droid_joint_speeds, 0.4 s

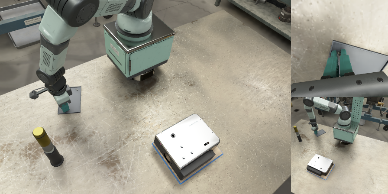R joints 59 60 -26 118 79 23 118, 55 -420 16, 0 0 -100, -100 -1 0, 10. Camera 662 -489 829, -46 40 -80, 57 82 8

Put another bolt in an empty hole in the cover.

[-0.01, -0.01, -0.01, 0.01, -0.01, 0.01, 0.01, 1.00]
